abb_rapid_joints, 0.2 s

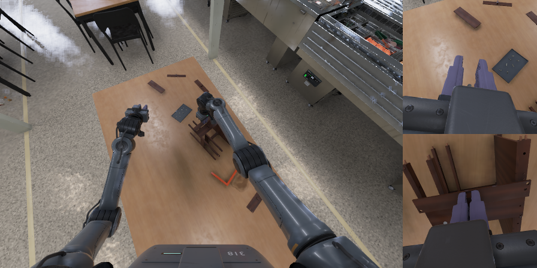R joints 48 -12 -17 32 -27 -80 5, 615 -19 181, -1 0 -100, 67 -75 -1, 7. L joints 6 20 -6 105 -3 -55 14, 621 317 323, 82 11 -57, 1 -99 -17, 22. Torso joints 595. Base. Head 0 68. Camera 217 0 943, 38 0 -93, 0 -100 0
T_ROB_R: MoveAbsJ [48.0,-12.4,-16.7,31.8,-26.9,-80.1,5.0], vmax, fine, tool0;
T_ROB_R: g_MoveTo 6.8;
T_ROB_L: MoveAbsJ [5.8,19.7,-6.5,104.9,-2.9,-55.2,14.0], vmax, fine, tool0;
T_ROB_L: g_MoveTo 21.8;
Set_torso [594.7];
Set_base [0.0,0.0,0.0];
Set_head [0.1,68.0];

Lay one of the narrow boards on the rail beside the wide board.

T_ROB_R: MoveAbsJ [48.3,-12.5,-17.2,30.6,-26.1,-79.0,4.5], vmax, fine, tool0;
T_ROB_R: g_MoveTo 0.3;
Set_base [-0.1,-0.1,0.0];
